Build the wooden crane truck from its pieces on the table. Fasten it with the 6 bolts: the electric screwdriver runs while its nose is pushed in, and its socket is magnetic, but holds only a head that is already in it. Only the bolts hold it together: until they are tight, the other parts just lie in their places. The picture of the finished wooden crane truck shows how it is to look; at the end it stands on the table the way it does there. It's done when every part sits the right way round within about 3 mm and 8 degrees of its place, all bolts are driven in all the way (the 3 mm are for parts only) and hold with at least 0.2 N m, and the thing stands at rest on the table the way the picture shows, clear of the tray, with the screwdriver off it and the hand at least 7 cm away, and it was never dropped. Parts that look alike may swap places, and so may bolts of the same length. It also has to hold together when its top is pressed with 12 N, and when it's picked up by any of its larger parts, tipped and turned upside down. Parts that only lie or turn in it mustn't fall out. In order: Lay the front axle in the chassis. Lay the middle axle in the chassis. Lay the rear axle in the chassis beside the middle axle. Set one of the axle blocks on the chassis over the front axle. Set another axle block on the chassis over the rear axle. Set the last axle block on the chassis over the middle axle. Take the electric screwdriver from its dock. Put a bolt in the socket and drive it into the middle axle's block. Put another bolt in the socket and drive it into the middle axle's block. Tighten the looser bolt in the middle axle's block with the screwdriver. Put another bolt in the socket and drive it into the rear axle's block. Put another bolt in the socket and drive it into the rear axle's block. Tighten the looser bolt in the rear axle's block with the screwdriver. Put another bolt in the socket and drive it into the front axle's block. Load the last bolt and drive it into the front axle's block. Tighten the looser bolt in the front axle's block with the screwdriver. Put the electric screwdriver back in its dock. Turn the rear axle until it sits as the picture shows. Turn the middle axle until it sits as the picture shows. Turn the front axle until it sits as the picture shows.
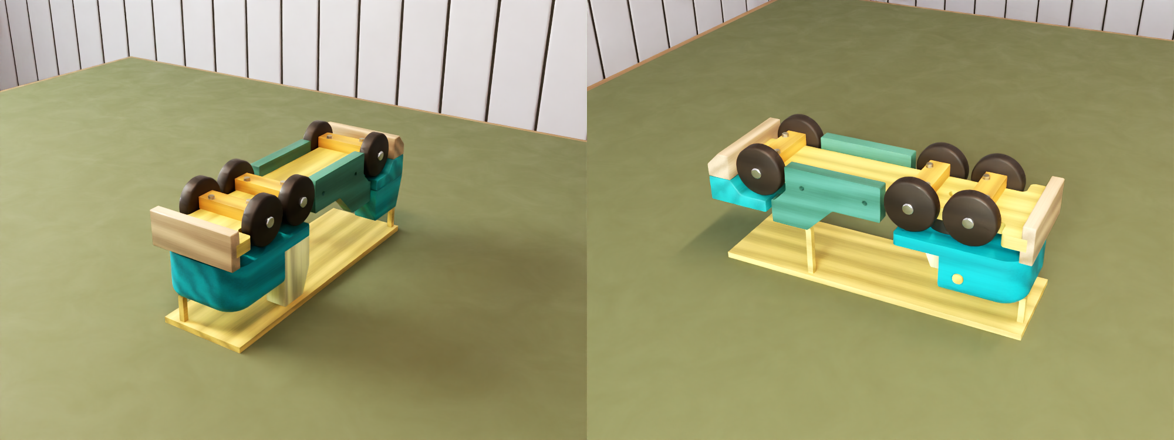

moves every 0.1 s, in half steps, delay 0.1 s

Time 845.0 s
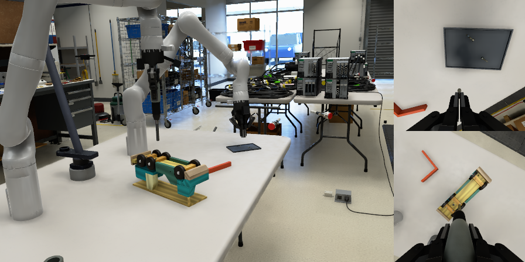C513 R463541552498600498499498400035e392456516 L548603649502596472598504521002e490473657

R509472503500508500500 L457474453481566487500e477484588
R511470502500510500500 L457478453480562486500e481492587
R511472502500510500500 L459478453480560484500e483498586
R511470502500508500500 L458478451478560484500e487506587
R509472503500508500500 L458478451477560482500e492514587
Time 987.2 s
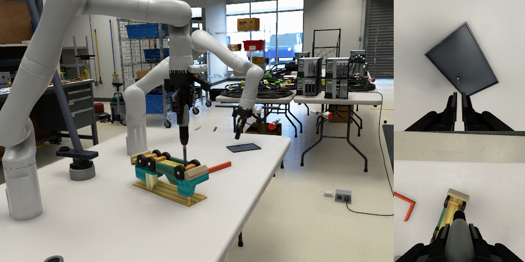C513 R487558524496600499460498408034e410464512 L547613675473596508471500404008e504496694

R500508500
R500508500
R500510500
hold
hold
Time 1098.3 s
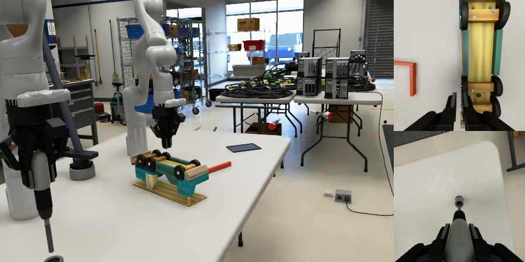C513 R422560409497600500436498423034e386459477 L469588562499600501432500427010e452461625

R500532500
R499548503
R501554502
R501550502
R500544500
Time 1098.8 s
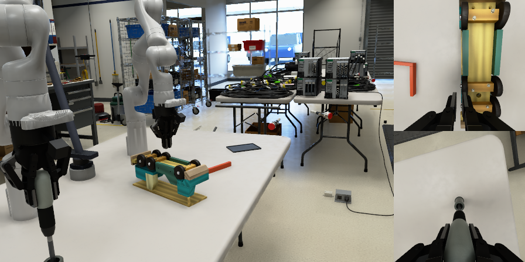C513 R422571409497600500436498423034e387460475 L469588562499600501432500427010e452461625

R500536500
R500536500
R500536500
R500536500
R500532500
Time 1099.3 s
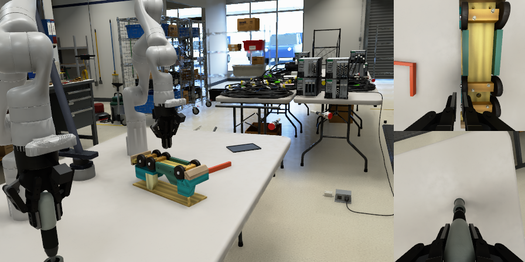C513 R422582409497600500436498423034e390463471 L469588562499600501432500427010e452461625

R500528500
R500518500
hold
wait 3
R500500500500500500523
hold
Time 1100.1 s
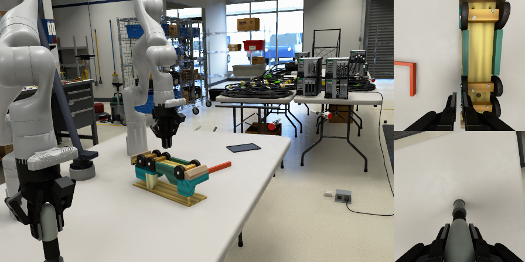C513 R422587409497600500436498423034e392464469 L469588562499600501432500427010e452461625

hold
hold
hold
R500490500
R500474500
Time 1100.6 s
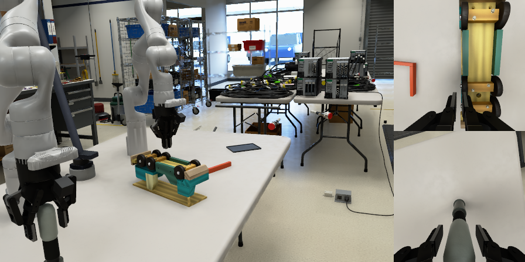C513 R422587409497600500436498423058e392464469 L469588562499600501432500427010e452461625

R501450497
R502434499
R500426500
R500430500
R500446500500500500500
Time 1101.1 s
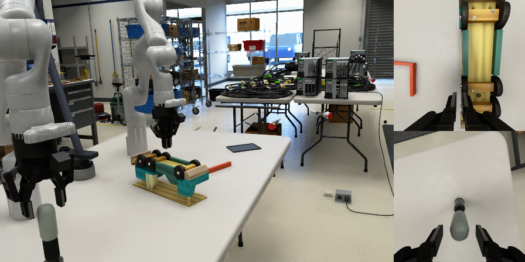C513 R422571409497600499436498423058e387461474 L469588562499600501432500427010e452461625

R502462499
R500480500
hold
hold
hold
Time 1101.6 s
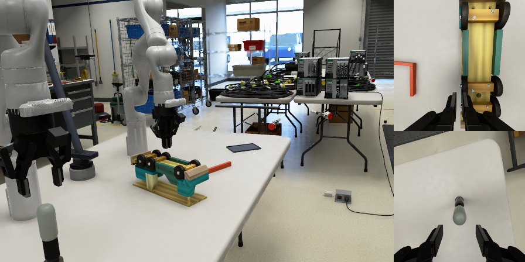C513 R422564409497600499436498423058e386460476 L469588562499600501432500427010e452461625

hold
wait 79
L500502500
L497510499
L496518499
L496518499
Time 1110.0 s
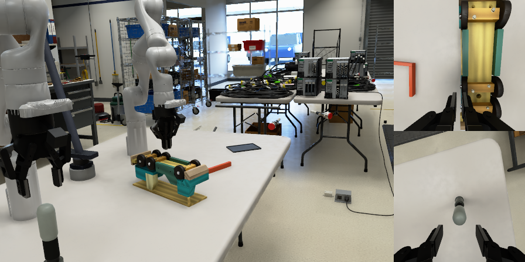C513 R422564409497600499436498423058e386460476 L468590562499600501432500427010e453461623

L503512497
L509506490
L511502488
L506504494
hold
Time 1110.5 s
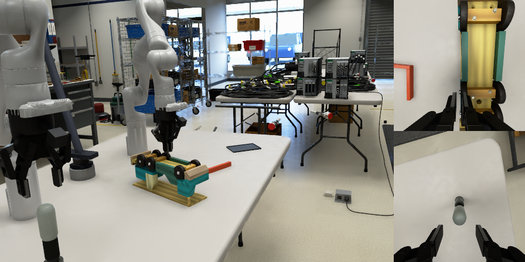C513 R422564409497600499436498423058e386460476 L470592561499600500432500427010e454463622

hold
hold
hold
hold
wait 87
L500498500
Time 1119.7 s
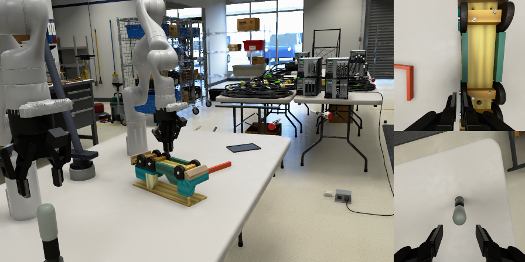C513 R422564409497600499436498423058e386460476 L470592560499600500432500427010e454463622

L500484500
L497466503
L487446511
L473446526
L455460543500498500500
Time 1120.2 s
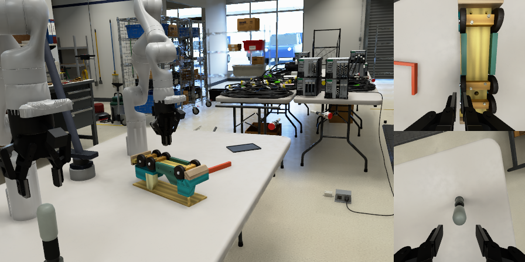C513 R422564409497600500436498423058e386460476 L467582563499600500432500427010e450459628

L444488553
L451516544
L469536527
L486540513
L495530504
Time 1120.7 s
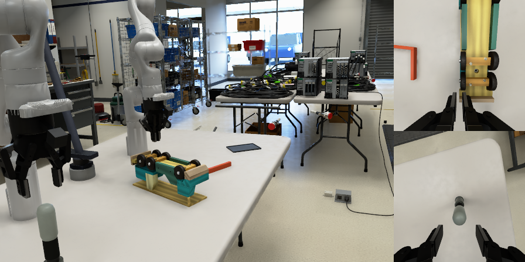C513 R422564409497600500436498423058e386460476 L457586572499600500433500426010e444456633

L500514500
L498504501
hold
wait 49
L500504500
L501512502
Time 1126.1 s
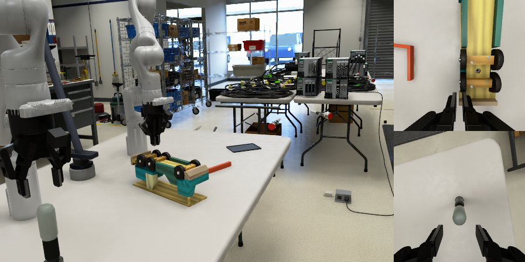C513 R422564409497600499436498423058e386460476 L457588572499600500433500426010e445456632

L501520502
L500520500
L503514497
L511506490
L516502486
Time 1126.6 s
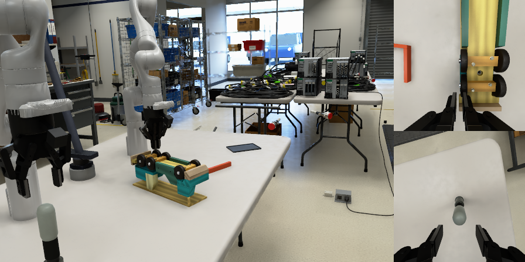C513 R422564409497600499436498423058e386460476 L457592572499600500433500426010e446457630

L518504485
L514504487
hold
hold
L501502502
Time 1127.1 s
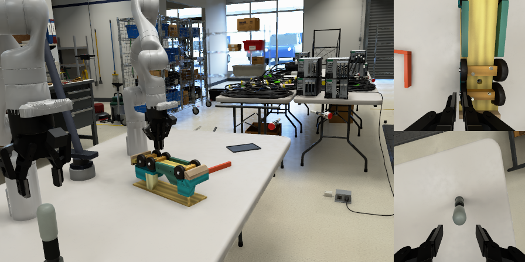C513 R422564409497600499436498423058e386460476 L461592569499600500433499426010e448459628

hold
hold
hold
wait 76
L500500500
L500484500
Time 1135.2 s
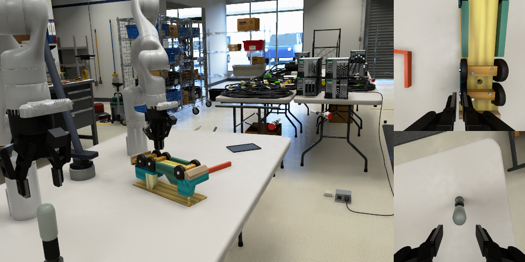C513 R422564409497600499436498423058e386460476 L461592569499600500433499426010e448459628

L504468499
L514452487
L527452474
L547456457
L563468443
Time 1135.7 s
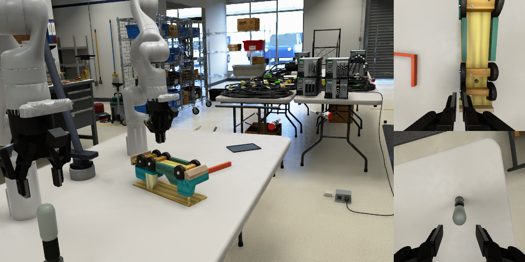C513 R422564409497600499436498423058e386460476 L465582565499600500432499426010e448458629

L573480435
L574488431
L574498431
L574504431
L574512433
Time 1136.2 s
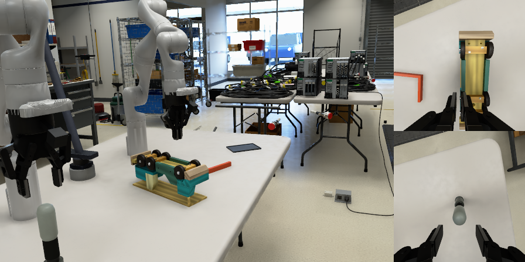C513 R422564409497600499436498423058e386460476 L483577548499600501433499426010e460468615

L571520436
L558532447
L540540461
L520540478
L506532494
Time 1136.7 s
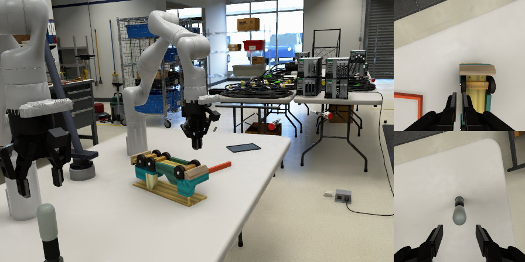C513 R422564409497600499436498423058e386460476 L498585534498600501433500426010e469480603

L500518500
hold
hold
hold
L500500500
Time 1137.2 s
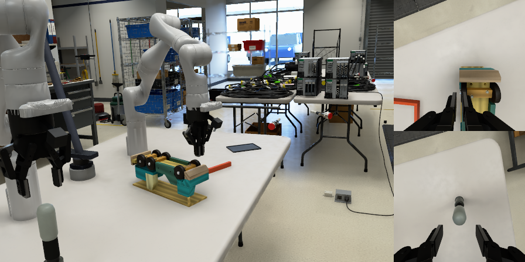C513 R422564409497600499436498423058e386460476 L498588534499600500433500426010e469481603

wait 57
L500508500
L499518498
L500524500
L498518501
L494510506
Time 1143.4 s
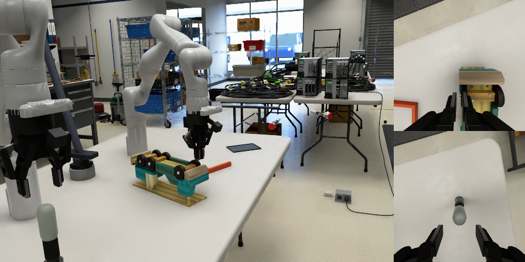C513 R422564409497600499436498423058e386460476 L498592534499600500433500426010e470482602

L487504513
L482504517
L480504517
L485504511
hold
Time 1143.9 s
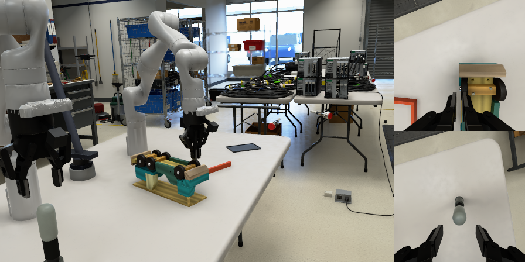C513 R422564409497600500436498423058e386460476 L495592537499600500433499426010e468479604

L496504501
hold
hold
hold
hold
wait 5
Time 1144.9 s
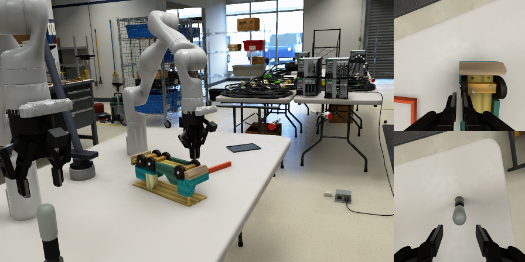C513 R422564409497600499436498423058e386460476 L494592537499600500433500426010e468478605

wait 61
L500502500
L500488500
L501470502
L506450517
L514446542500500500540
L524454570500498500540
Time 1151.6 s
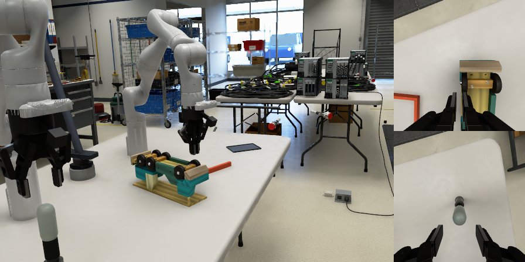C513 R422564409497600499436498423058e386460476 L495584540499600500433500426010e466474610

L526460588500500500540
L529466598500500500540
L529470600501500502540
L532474601501500502540
L532474601500500500540
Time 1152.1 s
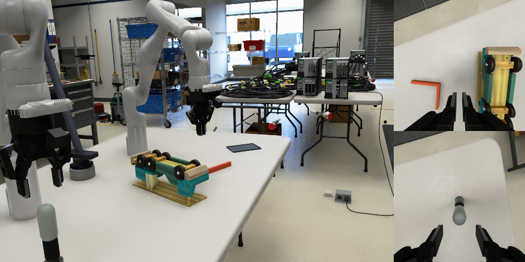C513 R422564409497600500436498423058e386460476 L503575564499600500433499426010e463463629

L531476604500500500540
L531480604501500502527
L531480604
L530478602
L528478596
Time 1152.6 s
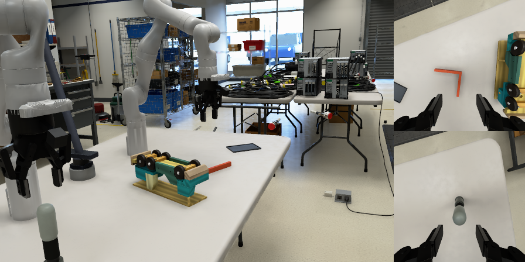C513 R422564409497600500436498423058e386460476 L510570589498600500433499426060e459458643

L525484587
L520486565
L515490544
L507494521502500499500
hold
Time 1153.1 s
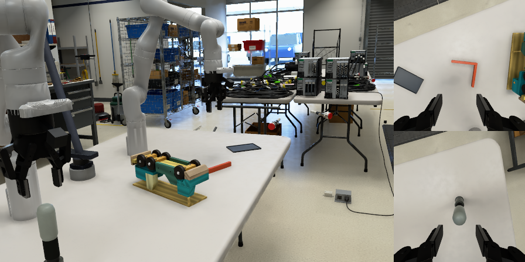C513 R422564409497600500436498423058e386460476 L516565609498600500433498426060e455455652

L500500500
L500500500
hold
hold
hold
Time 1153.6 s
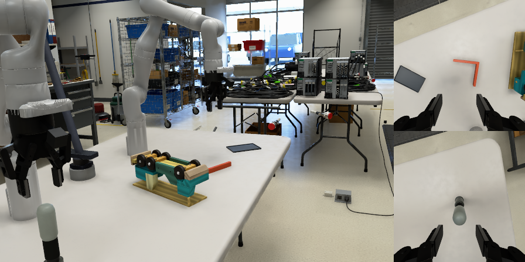C513 R422564409497600499436498423058e386460476 L516565610499600500433499426060e455455652

hold
hold
hold
hold
hold
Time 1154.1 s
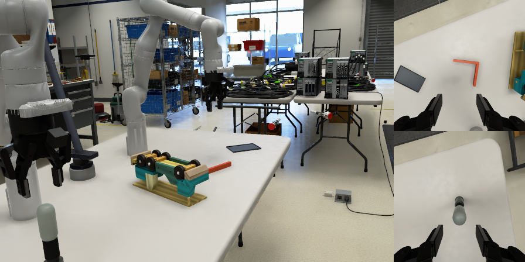C513 R422564409497600499436498423058e386460476 L516565610499600500433499426060e455455652

done
